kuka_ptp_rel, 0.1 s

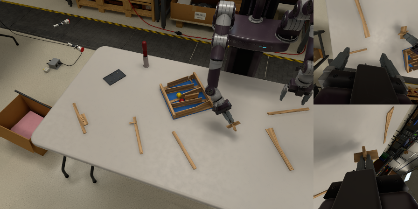R joints -4 59 64 31 98 41 86, 539 -10 101, 36 68 -64, -30 74 61, 7. L joints 8 38 2 99 0 41 -8, 488 252 330, 0 0 -100, 0 -100 0, 94. Torso joints 847. Base. Camera 1487 -102 1372, -58 -23 -78, -32 95 -4

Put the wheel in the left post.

R: PTP_REL {A1 0.90, A2 -1.66, A3 0.92, A4 0.59, A5 -4.99, A6 1.00, A7 -4.71}
R: GRIP(4.3)
